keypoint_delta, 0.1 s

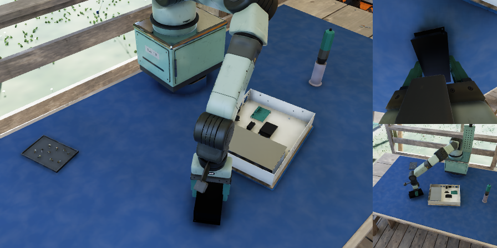R 60 781 587, 0 100 0, 99 0 -16, 69. Camera 830, 0 68 74, 100 0 0

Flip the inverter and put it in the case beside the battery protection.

R499492500510501498490501501
